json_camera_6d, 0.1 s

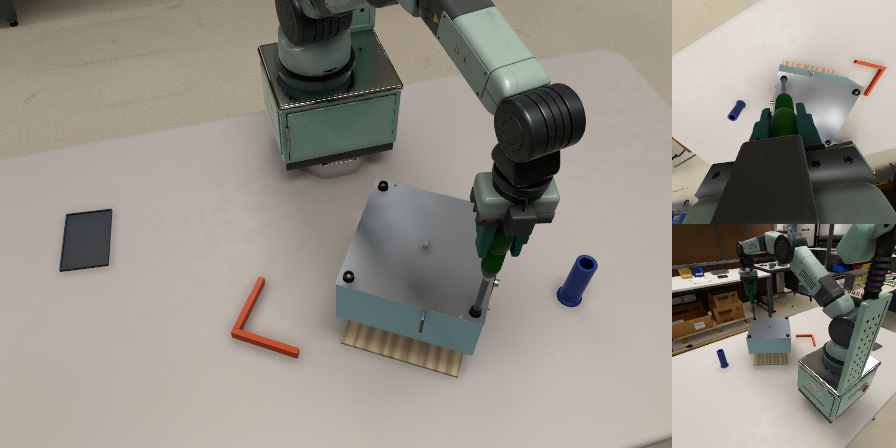R 221 28 882, 0 62 79, -100 4 -3, 34. Camera 1085, 0 -62 -78
{"arm": {"position": [0.221, 0.028, 0.882], "rotation": [0.048, 0.786, -0.617, -0.999, 0.038, -0.029], "gripper": 0.034}}

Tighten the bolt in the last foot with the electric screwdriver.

{"arm": {"position": [0.221, 0.030, 0.885], "rotation": [0.047, 0.785, -0.617, -0.999, 0.036, -0.030], "gripper": 0.000}}
